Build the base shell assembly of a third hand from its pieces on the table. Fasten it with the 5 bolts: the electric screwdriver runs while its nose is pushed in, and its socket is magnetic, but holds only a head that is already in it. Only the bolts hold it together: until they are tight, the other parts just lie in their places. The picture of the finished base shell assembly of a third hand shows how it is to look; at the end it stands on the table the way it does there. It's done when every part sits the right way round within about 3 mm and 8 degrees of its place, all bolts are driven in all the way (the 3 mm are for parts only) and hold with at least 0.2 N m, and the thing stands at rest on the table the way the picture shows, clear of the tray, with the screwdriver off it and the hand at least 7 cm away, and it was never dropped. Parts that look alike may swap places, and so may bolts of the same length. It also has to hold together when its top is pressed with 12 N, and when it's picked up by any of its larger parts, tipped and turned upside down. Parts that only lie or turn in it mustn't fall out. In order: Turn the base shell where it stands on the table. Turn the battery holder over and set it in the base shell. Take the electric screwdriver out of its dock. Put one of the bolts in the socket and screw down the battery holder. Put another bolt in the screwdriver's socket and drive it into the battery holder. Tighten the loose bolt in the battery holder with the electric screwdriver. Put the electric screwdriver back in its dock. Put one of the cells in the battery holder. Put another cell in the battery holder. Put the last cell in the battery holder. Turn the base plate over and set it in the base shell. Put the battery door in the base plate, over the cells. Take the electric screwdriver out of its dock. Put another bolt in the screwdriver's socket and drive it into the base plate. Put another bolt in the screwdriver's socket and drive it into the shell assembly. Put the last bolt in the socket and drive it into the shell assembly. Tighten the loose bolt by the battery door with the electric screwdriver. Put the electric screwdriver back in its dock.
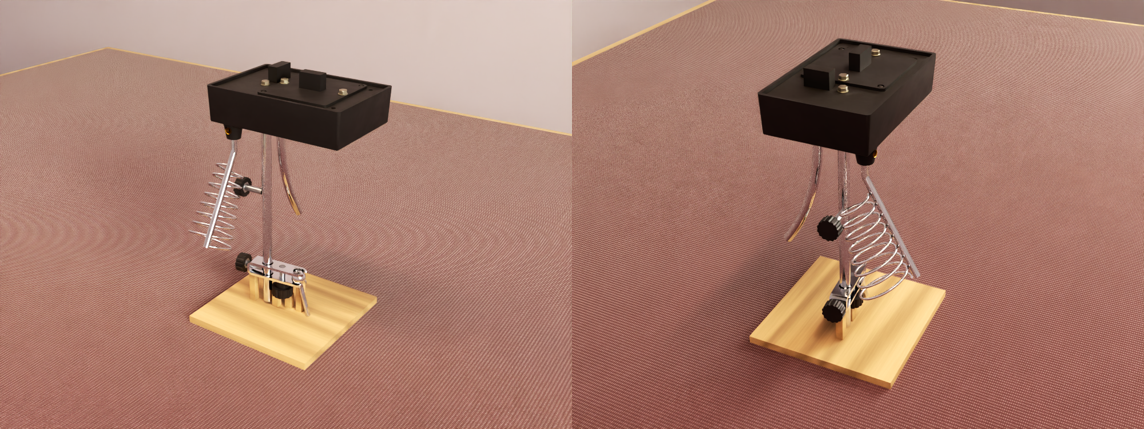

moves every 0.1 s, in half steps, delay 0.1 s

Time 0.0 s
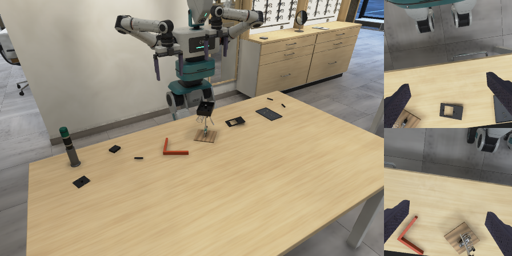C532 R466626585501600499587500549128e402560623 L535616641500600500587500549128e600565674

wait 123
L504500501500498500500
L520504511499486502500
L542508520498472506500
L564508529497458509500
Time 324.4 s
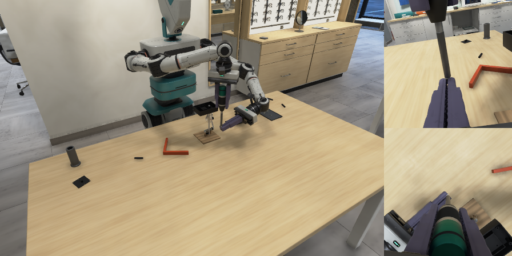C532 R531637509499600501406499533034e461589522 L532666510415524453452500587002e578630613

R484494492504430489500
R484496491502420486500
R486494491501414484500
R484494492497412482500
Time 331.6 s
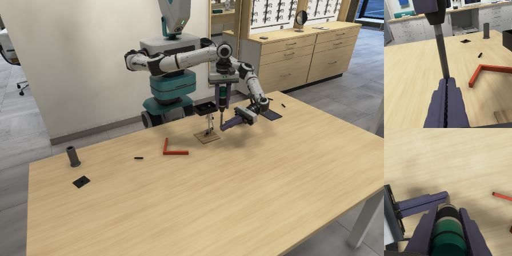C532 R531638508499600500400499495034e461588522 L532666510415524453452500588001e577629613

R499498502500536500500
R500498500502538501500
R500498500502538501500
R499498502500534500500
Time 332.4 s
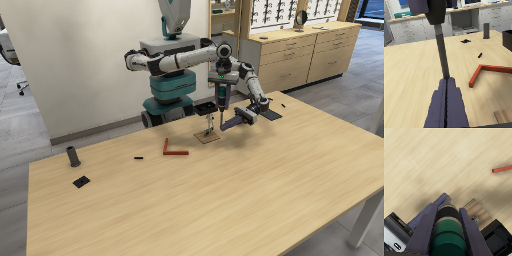C532 R531638509500600500407499536034e460588522 L532666510415524453452500587001e577629613

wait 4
L500500500500500500514
L500500500500500500506
hold
R499498502
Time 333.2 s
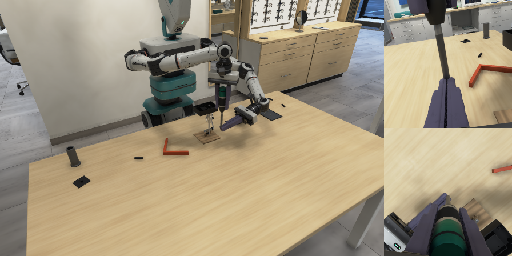C532 R531638509499600501407499536034e461588522 L532666510415525453452500588001e577629613

hold
hold
hold
R500496500
R500494500
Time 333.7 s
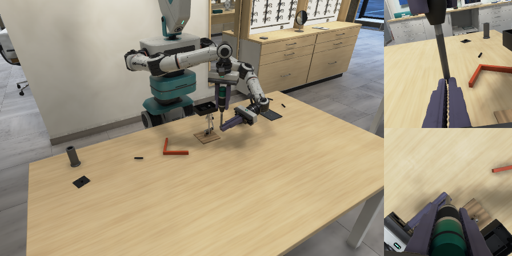C532 R531638509499600501407499536034e461588522 L532666510415524453452500588004e577629613

R498488499
R498484499
R500482500
R502482501
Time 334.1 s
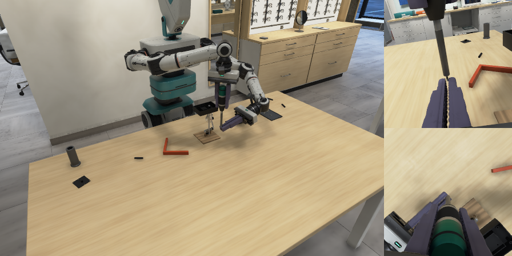C532 R531636509499600501407499536034e461587522 L532666510415524453452500588004e577629613

R502484501
R500488500
R500492500
hold
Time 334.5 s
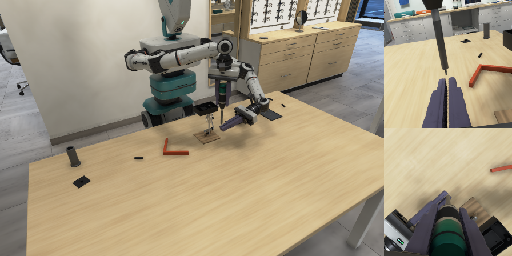C532 R531633509499600501407499536034e462586523 L532666510415524453452500587004e577629613

hold
hold
hold
hold
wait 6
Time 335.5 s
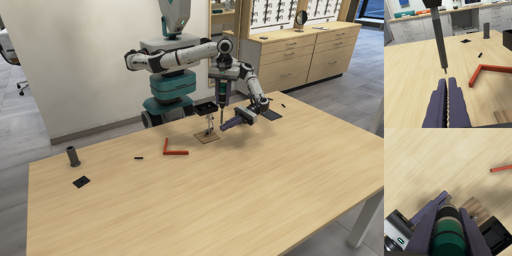C532 R531633509499600501407499536034e462586523 L532666510415524453452500587004e577629613

hold
hold
hold
hold
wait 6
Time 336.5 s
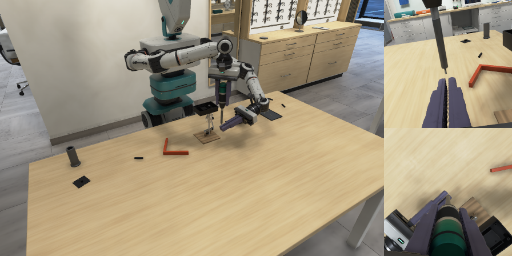C532 R531633509499600501407499536034e462586523 L532666510415524453452500587004e577629613

hold
hold
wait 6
R499494502 L503498503500500500505
R498482506500496500500 L516494514
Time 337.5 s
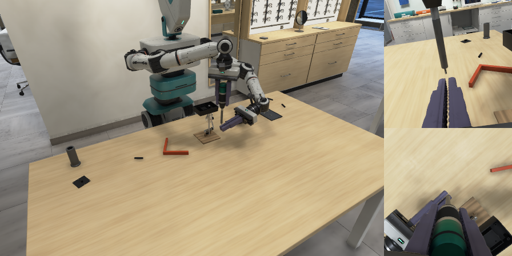C532 R531633509499600501407499536034e462586523 L532666510415524453452500587004e577629613

R492470516500486500500e492478499 L532490530500500500525
R479464539500466500500e470462490 L542486552499500502500
R464462558500446500500e452450486 L544482571499500502536
R454468569500436500500e445450488 L542482583499500504500
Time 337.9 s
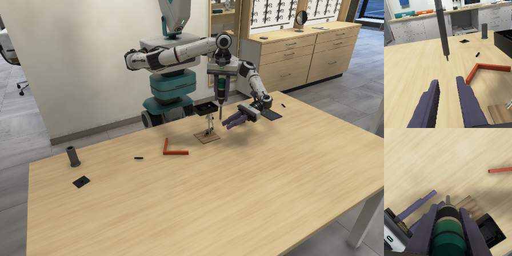C532 R529628513499600501403499523034e459581522 L538664516415524453451500587029e582628619

R451470572502432501500e451460490 L537480586499500504528
R453470571502434501500e459462497 L526480582497500503500
R462470565502442501500 L511480575497502503514
R469476551501456503500 L489480566499502504500
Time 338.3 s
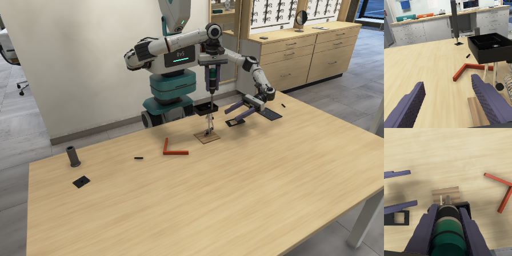C532 R520622528499600500403499474034e448571520 L546660535415522452450500587078e590625638

R478484535501470503500 L465478556499502504507
R488492517502484501500 L439478550499502504500
L429478542499502504500
L440484529
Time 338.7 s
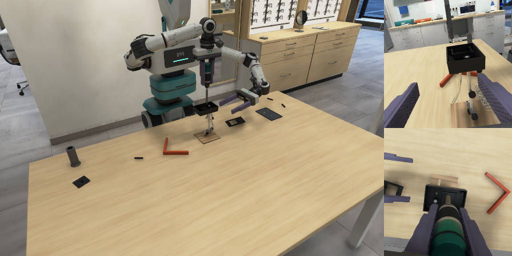C532 R515618536498600500413498451034e445569520 L539655548415519452451500587099e592623652

L460488514499500502500
L481494506
L495498503499500502505
Le501494496
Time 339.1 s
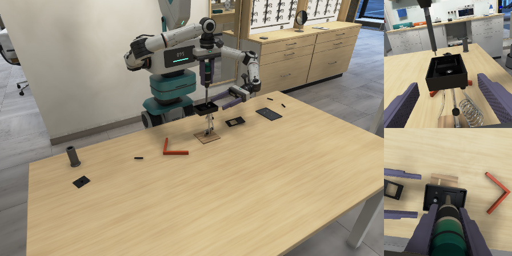C532 R515618536498600500413499451034e445569520 L529653552414518452451500587099e592623657

L500500500
hold
hold
hold
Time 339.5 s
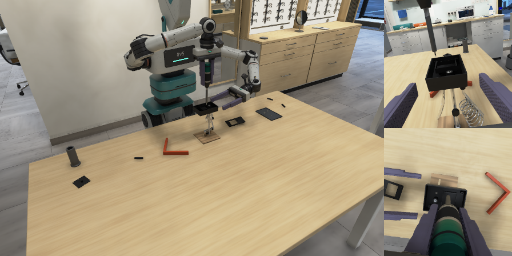C532 R515618536498600500413499451034e445569520 L529652552414518452451500587104e592622657

hold
hold
L500500500500500500503
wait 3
L500500500500500500494
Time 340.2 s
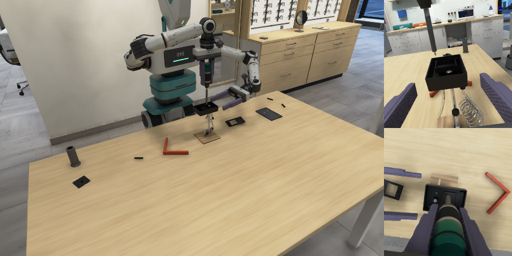C532 R515618536498600500413499451034e445569520 L529653552414517452451500587107e592622657

hold
hold
L500500500500500500504
hold
hold
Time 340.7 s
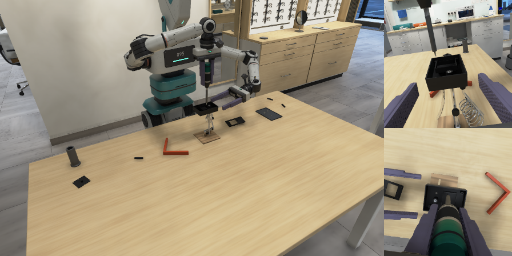C532 R515618536498600500413499451034e445569520 L529653552414517452451500587101e592622657

hold
hold
hold
hold
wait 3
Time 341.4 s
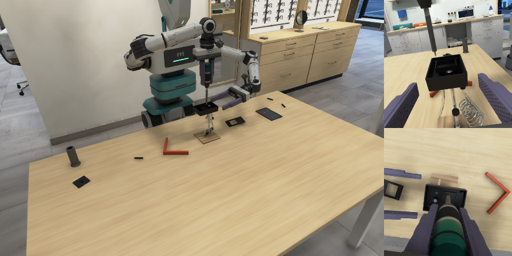C532 R515618536498600500413499451034e445569520 L529653552414517452451500587101e592622657

hold
hold
hold
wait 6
L493500496
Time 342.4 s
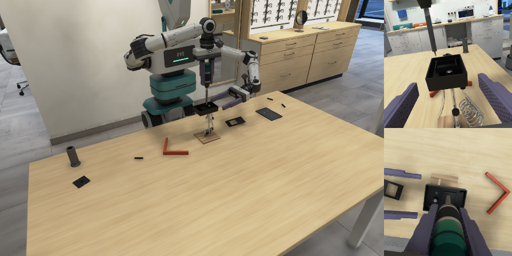C532 R515618536498600500413499451034e445569520 L530653552414517452451500587101e592622657

L481502487
L469504479
L463506477
L465506480
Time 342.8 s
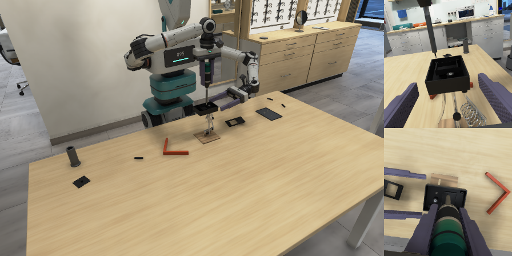C532 R515618536498600500413499451034e445569520 L525653549414517452451500587101e592624652

L470508484
L479506487
hold
L498500499
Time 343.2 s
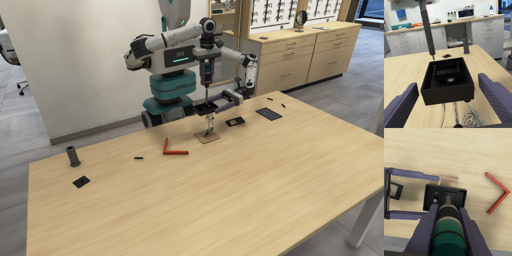C532 R515618536498600500413499451034e445569520 L519655545414517452451500587101e591626649

hold
hold
hold
hold
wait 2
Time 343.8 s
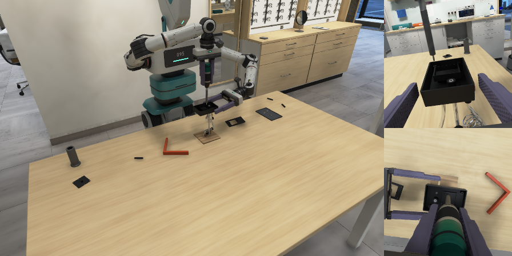C532 R515618536498600500413499451034e445569520 L519655545414517452451500587101e591626649

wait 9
L500500500500500500487
hold
hold
hold
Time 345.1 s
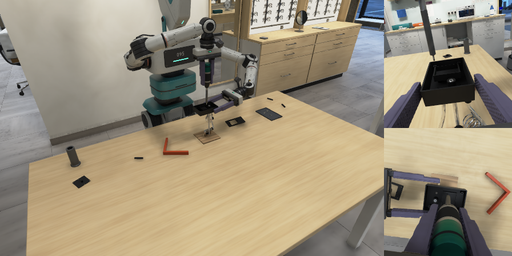C532 R515618536498600500413499451034e445569520 L519655545414517452451500587088e591626649

L500500500500500500493
hold
L500500500500500500496
hold
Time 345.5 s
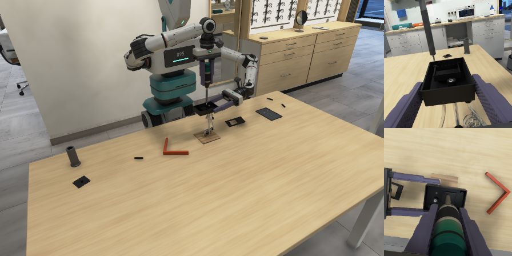C532 R515618536498600500413499451034e445569520 L519655545414517452451500587077e591626649

L500500500500500500496
hold
L500500500500500500490
L500500500500500500490
L500500500500500500490
L500502500
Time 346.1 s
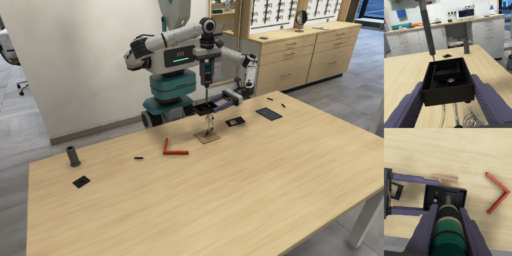C532 R515618536498600500413499451034e445569520 L519655545414517452451500587075e591626649

L501504498
hold
L499506497
hold
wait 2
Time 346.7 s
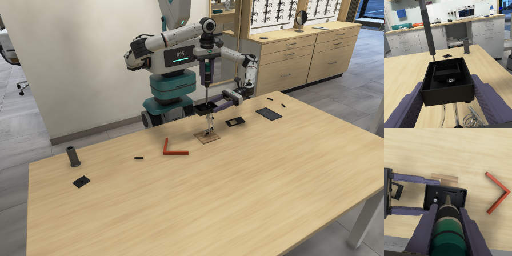C532 R515618536498600500413499451034e445569520 L519655545414517452451500587075e591626649

hold
hold
hold
hold
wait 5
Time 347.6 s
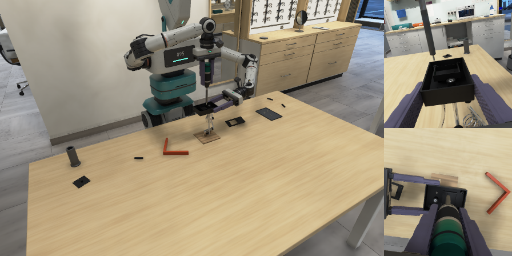C532 R515618536498600500413499451034e445569520 L519655545414517452451500587075e591626649

hold
hold
hold
hold
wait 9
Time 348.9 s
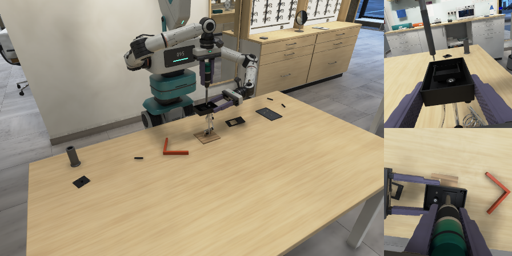C532 R515618536498600500413499451034e445569520 L519655545414517452451500587075e591626649

hold
hold
hold
hold
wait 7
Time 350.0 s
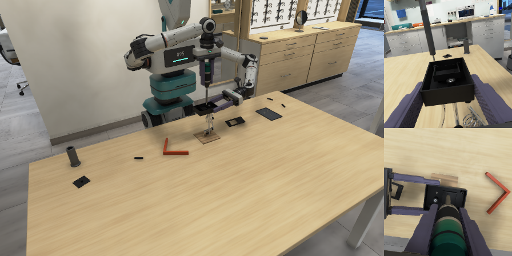C532 R515618536498600500413499451034e445569520 L519655545414517452451500587075e591626649

hold
hold
R499508502
R499526504
R499534502498502499500
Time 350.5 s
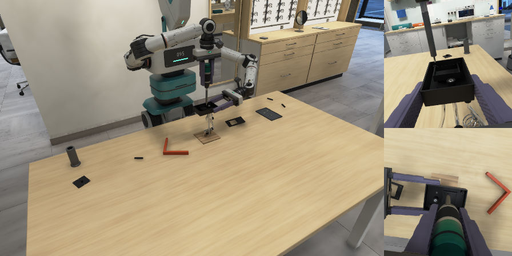C532 R515620536498600500413499451034e445570520 L519655545414517452451500587075e591626649

R498530499
R498518499
R500508500
hold
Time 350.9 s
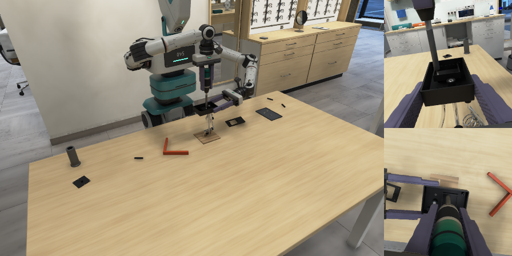C532 R515626536499600499412498452034e444572518 L519655545414517452451500587075e591626649

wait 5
R500500500
R500504500
hold
R498502499
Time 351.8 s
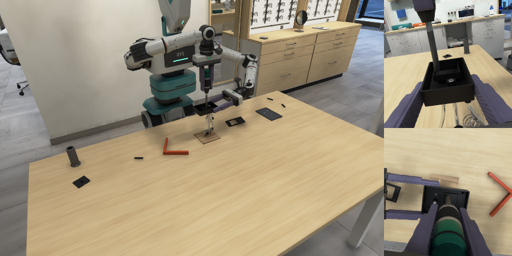C532 R515626537499600499412498452034e445573518 L519655545414517452451500587075e591626649

hold
R500500500
hold
hold
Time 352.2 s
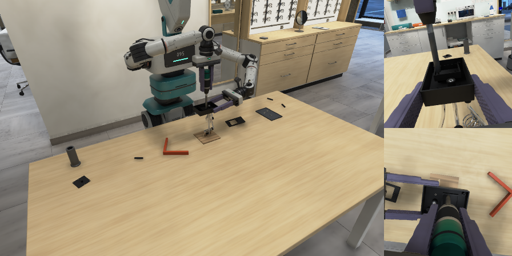C532 R515627537499600499412498452034e444573518 L519655545414517452451500587075e591626649

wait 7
R498500499
R500502500
R500504500
R500506500
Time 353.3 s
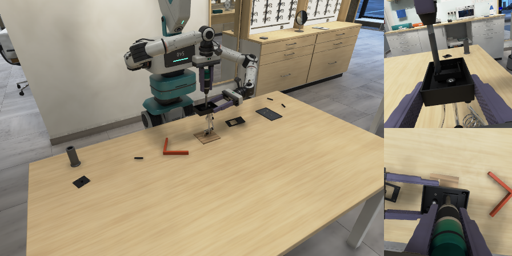C532 R515627537499600499412498452034e444573518 L519655545414517452451500587075e591626649

R501506498
R501506498
hold
hold
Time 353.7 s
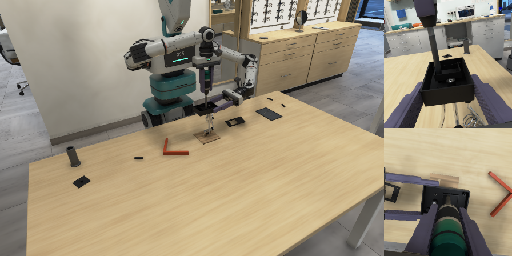C532 R515628537499600499412498452034e444573518 L519655545414517452451500587075e591626649

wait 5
R501506498
R501508498
R501510498
R503512499
R500512500
hold
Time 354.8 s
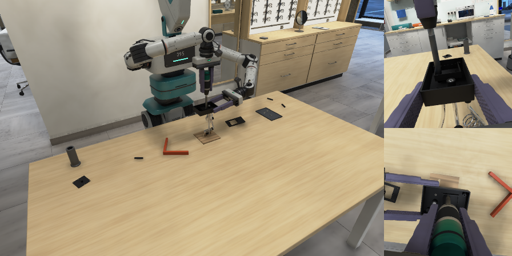C532 R515629537499600499412498452034e444574518 L519655545414517452451500587075e591626649

hold
hold
hold
R501510496
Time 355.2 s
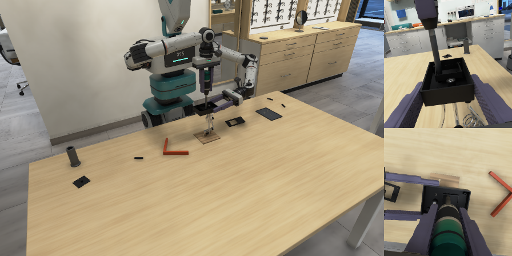C532 R515629537499600500412499452034e444574517 L519655545414517452451500587075e591626649

R502510494
R501508496500500500500
hold
R501510498
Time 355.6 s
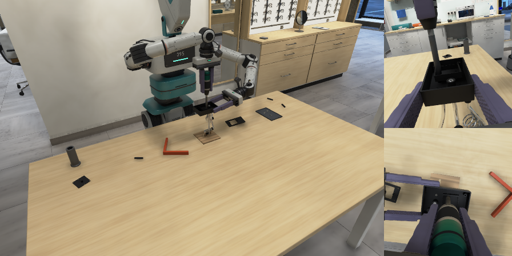C532 R515629537499600500412499452034e444574517 L519655545414517452451500587075e591626649

R500510500
hold
R498508499
R499506497
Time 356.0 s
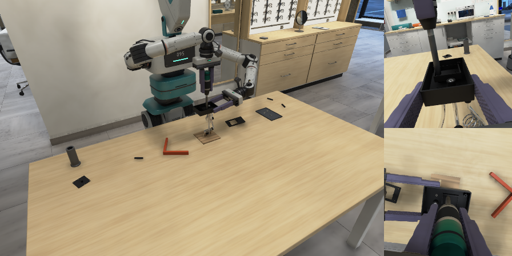C532 R515629537499600500412499452034e444574517 L519655545414517452451500587075e591626649

R499504497
R498502499
hold
hold
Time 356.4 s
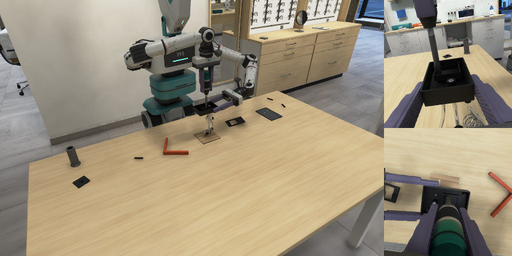C532 R515628537499600499412499452034e444574518 L519655545414517452451500587075e591626649

hold
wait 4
R501504498
R501500498
R503498499
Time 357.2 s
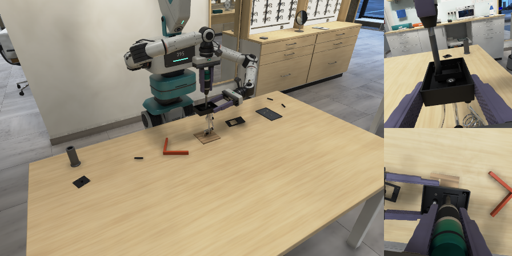C532 R515628537499600500412499452034e444574518 L519655545414517452451500587075e591626649

hold
hold
hold
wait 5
R499502497
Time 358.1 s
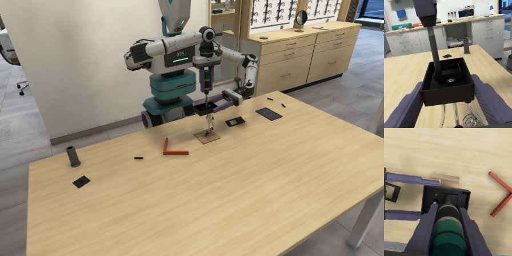C532 R515628537499600500412499452034e444574518 L519655545414517452451500587075e591626649

R499504497
hold
R499506497
hold
hold
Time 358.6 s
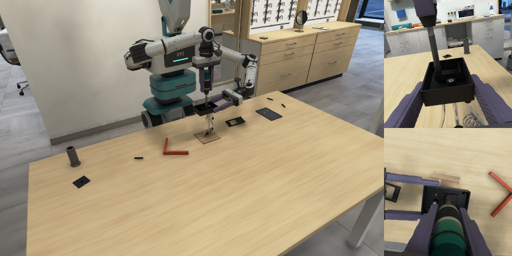C532 R515628537499600500412499452034e444574517 L519655545414517452451500587075e591626649

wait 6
R500508500
R500510500
R501512498
R499512497
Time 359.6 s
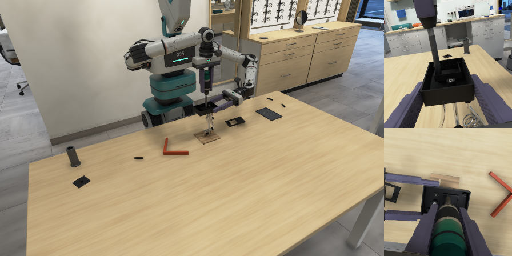C532 R515628537499600500412499452034e444574517 L519655545414517452451500587075e591626649

hold
R497510495
R501510496
R503510499
